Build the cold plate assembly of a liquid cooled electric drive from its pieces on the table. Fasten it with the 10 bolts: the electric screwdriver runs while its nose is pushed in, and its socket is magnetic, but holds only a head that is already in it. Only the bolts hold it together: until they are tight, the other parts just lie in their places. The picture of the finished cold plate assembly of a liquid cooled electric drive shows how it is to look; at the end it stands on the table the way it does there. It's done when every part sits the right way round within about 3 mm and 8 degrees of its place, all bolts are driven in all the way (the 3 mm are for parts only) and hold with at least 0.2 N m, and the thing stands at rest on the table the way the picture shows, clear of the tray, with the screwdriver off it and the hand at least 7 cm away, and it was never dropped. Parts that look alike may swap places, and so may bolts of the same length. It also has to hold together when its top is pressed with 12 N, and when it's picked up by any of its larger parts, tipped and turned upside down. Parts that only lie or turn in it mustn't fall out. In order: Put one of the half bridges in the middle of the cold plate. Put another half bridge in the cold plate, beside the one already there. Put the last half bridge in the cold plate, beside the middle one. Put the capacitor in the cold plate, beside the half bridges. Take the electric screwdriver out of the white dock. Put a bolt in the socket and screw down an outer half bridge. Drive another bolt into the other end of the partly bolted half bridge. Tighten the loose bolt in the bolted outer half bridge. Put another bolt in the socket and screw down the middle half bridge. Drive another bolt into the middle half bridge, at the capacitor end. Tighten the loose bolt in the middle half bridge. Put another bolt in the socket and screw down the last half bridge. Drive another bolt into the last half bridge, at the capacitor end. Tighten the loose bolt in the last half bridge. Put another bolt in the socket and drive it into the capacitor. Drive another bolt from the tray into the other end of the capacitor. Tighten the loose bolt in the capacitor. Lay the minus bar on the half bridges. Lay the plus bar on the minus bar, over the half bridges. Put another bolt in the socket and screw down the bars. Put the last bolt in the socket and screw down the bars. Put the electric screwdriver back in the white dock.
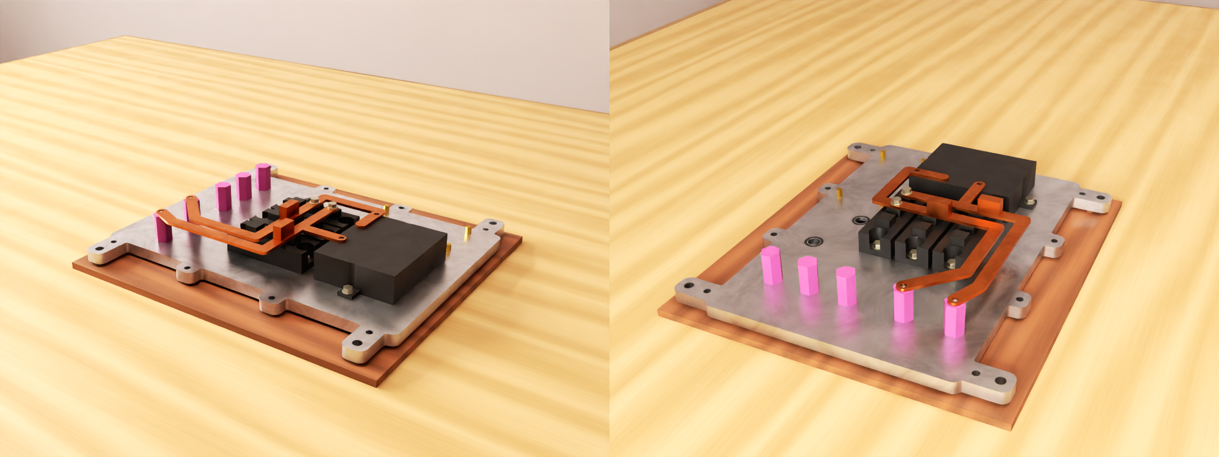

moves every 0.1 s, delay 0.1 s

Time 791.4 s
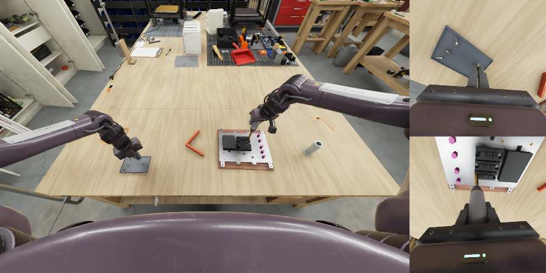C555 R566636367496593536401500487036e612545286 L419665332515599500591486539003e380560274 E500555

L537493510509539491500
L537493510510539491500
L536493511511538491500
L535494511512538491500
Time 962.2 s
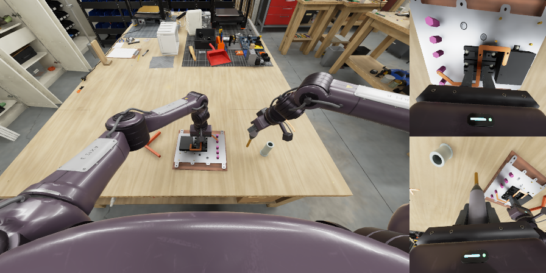C555 R556625347481593532413500450036e620543273 L496669357500600500400500504020e448576306 E500555

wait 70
R498496498 L499498498
R496493498 L499496498
R490486498 L498490499
R484478499 L498482498
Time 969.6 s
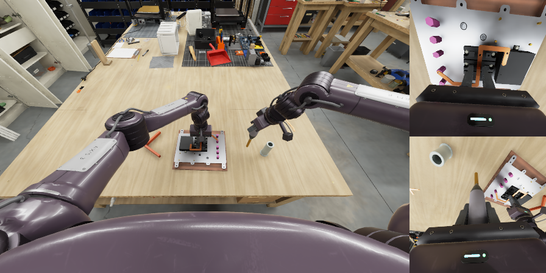C555 R555623347481593532413500450036e620542274 L496668357500600500400500504020e447575306 E500555

R479469500 L499469498e495484505
R474461501 L499455500e494473507
R471458500 L499445500e494462508
R470459498 L499441498e496453508
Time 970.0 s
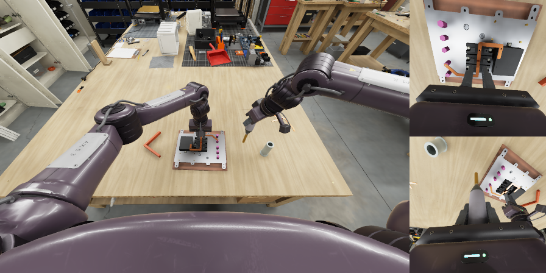C555 R545609347481593532413500450036e615536279 L496653358500600501400500503020e442564309 E500555

R473462497e483480514 L498444498e497453505
R479468497 L498453497e500460501
R485477498e489487508 L499467497
R491487498 L499480498
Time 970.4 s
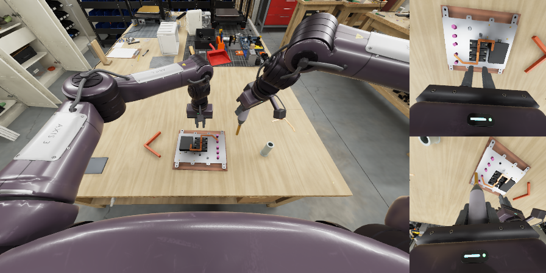C555 R535594347481593532413500450036e609528284 L496630357500600501400500504020e440546310 E500555

R495493499e495491502 L499490499
Le503498500
R499497499
hold
